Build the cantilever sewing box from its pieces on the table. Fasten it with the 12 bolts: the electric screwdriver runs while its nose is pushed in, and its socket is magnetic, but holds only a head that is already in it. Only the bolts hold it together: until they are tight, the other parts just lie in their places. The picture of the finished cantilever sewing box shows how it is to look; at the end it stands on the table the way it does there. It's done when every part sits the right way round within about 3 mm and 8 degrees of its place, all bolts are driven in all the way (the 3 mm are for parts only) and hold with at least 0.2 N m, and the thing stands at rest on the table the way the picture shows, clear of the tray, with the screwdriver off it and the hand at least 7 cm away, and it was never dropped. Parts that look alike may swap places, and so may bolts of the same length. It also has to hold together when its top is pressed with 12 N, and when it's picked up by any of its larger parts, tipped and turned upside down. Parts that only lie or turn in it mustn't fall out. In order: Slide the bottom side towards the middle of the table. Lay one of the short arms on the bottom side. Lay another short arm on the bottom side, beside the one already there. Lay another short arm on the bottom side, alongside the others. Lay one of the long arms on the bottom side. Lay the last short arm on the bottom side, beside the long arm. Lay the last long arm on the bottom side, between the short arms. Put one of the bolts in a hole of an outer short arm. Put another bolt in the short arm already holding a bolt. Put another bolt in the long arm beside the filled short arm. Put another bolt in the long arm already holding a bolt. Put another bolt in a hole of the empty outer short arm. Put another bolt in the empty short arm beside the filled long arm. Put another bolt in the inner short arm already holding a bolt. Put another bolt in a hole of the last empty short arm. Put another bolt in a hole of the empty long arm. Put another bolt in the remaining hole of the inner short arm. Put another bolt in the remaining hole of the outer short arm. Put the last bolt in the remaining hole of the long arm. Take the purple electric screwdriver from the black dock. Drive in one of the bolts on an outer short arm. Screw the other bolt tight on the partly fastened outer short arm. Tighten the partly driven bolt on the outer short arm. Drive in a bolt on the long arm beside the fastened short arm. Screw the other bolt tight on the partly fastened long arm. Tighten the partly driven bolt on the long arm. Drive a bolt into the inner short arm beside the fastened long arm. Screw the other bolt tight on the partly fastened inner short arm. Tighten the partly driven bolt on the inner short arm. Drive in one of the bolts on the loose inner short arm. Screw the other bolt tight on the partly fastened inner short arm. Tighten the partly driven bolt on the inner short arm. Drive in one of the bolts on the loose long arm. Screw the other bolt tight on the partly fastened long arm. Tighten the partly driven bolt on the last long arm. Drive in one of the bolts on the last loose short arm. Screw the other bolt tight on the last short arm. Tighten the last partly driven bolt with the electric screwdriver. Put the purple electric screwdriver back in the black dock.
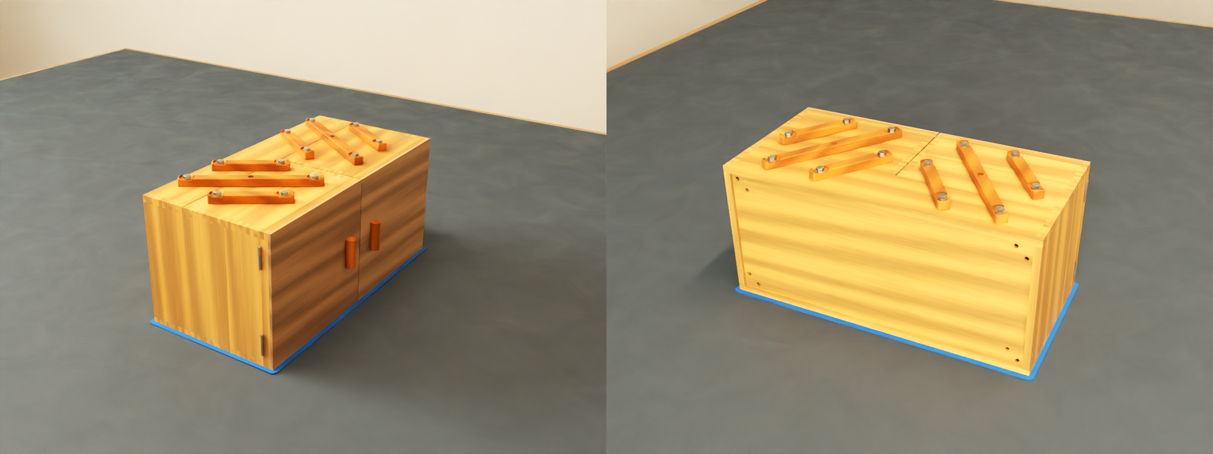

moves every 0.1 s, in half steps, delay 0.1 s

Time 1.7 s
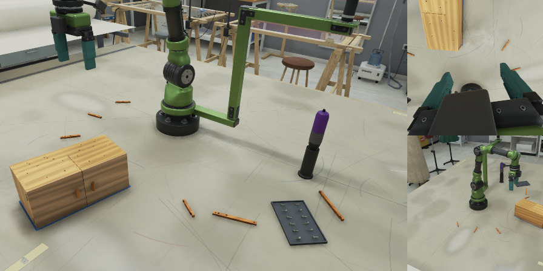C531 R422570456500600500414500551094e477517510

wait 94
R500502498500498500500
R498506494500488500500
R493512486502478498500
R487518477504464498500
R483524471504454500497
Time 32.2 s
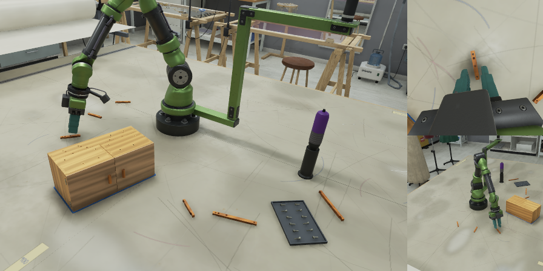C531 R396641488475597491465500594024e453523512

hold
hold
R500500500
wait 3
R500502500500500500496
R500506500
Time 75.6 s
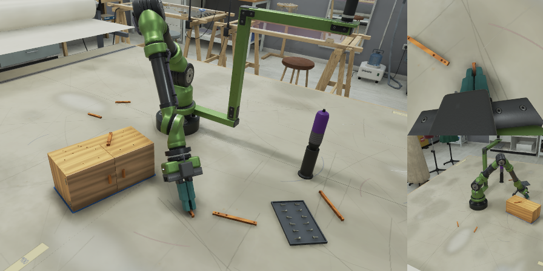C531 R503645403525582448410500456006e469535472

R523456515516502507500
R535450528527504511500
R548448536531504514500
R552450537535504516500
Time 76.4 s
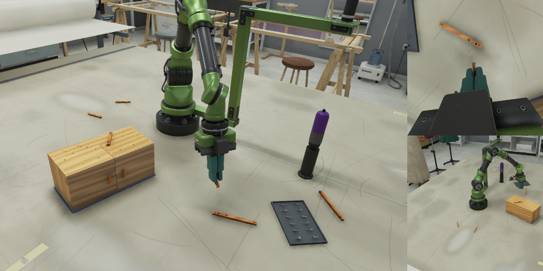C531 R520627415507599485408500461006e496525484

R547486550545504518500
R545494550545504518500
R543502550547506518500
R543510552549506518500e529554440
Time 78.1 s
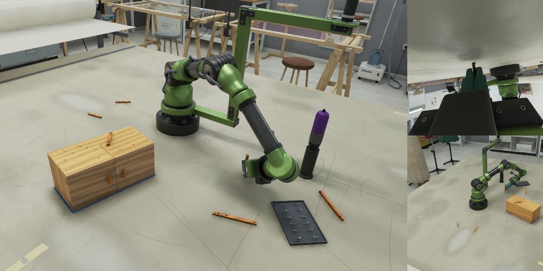C531 R545640448477558578404500472006e518566454

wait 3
R500502500
R500504500e492506494
R500506500
R500506500e490506493
R502504500
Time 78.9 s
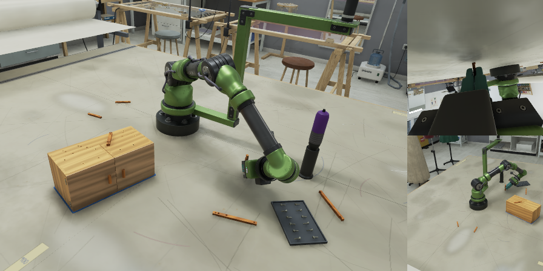C531 R545641448477558578404500472006e517566454

R502504498
R502504498
hold
R500504500
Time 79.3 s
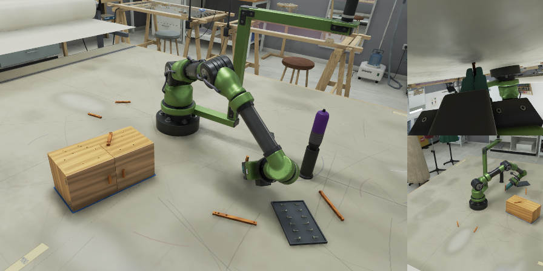C531 R545642447477557579404500472006e516568453

hold
R500504500500500500520
hold
hold
hold
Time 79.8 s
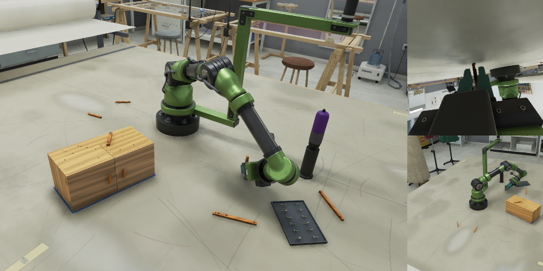C531 R545642447477557579404500472022e516568453

hold
R500500498
hold
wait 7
R500500500498498498504
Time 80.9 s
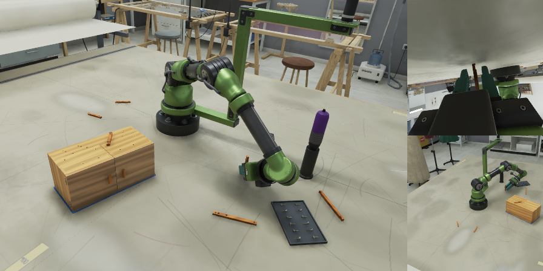C531 R545642447477557579404500472026e516568453

R500500502492492496500
R500500502484486495500
R500500502473476489500
R500500500465470484504
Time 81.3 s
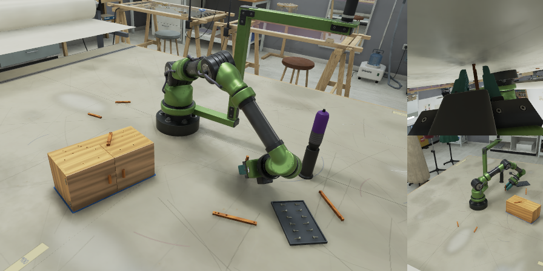C531 R545643447473565572406500465030e517565454

R500500500461466480500
R502498502461464478503
R500498502463464476500
R500498500467464474500
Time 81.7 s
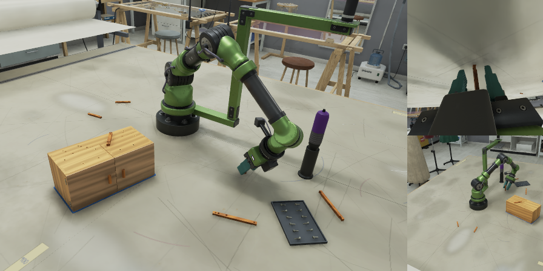C531 R545642448470585543419501442037e515549462

R498500498469464472500
R498500500468464468500
R498500500470466465500
R498498498474466465505
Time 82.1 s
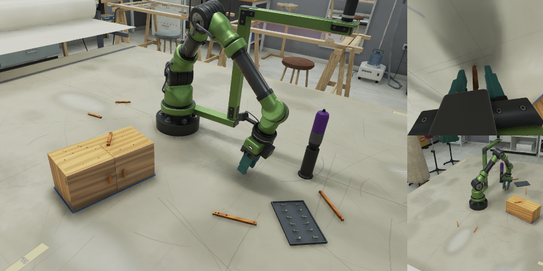C531 R545642448483597514437500423037e508536472

R500498498476464463500
R500500498478464461500
R500498498482464459496
R500498498484464459500
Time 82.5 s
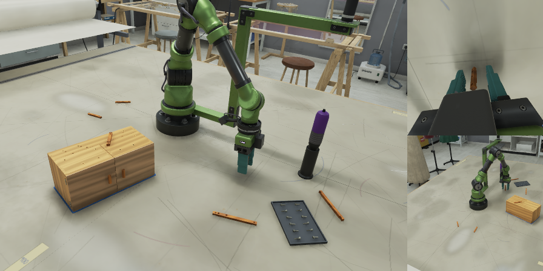C531 R544642448509600496459500409042e498528479

R500500498486464459500
R500500498490464456500
R498500498494464456506
R496498498496464456506
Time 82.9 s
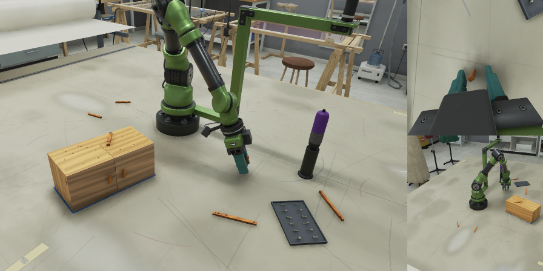C531 R544642448541591494485500401037e480529477

R496498498498464454506e337616450
R496498500502466456506
R498498496504466458506
R496498496506468460506
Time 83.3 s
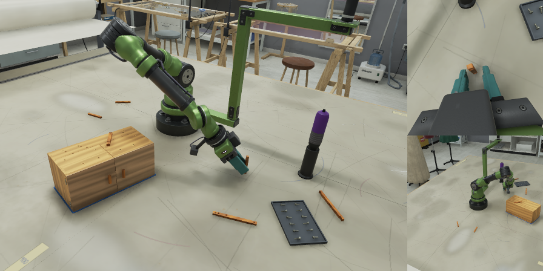C531 R543642448567573508511501401029e448551467

R496498498506474468506
R500500500505482478500
hold
hold
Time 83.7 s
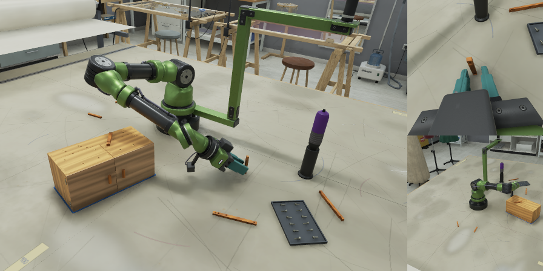C531 R543641447579557523528500404025e433577465

R500500500500500500500
R500500500500500500503
hold
hold
hold
